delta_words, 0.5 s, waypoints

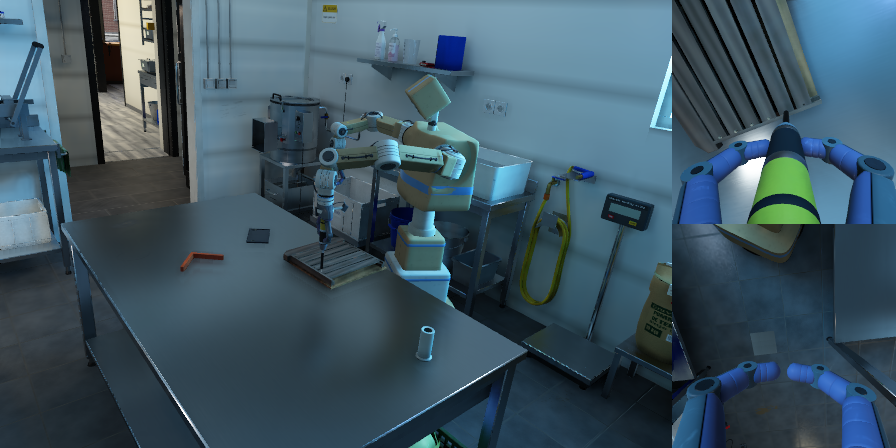R 48 804 2583, 0 100 -1, -88 -1 -48, 6, tips 0 -12 130, 0 11 130. L 5 730 1667, 2 100 3, 37 2 -93, 24, tips 0 22 130, 0 -19 130. Base. Camera 894, 3 37 93, 100 -7 0

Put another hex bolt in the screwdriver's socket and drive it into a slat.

R right 0 close 1t500500500i500500500 L left 2 up 1 near 1 close 14t500480487i500531478
